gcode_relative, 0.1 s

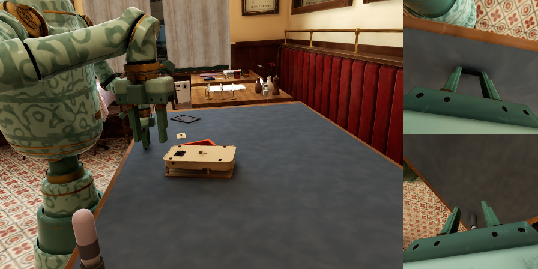R 377 -409 260, 0 -1 -100, 94 -34 0, 49. L 262 224 23, 0 0 -100, 7 100 0, 44. Base. Camera 475 -1046 465, 2 95 -31, 100 -4 -6

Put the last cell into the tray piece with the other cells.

T2 G91 G1 X-0.9 Y0.0 Z6.0 A0.0 B0.0 C0.0 S34.0
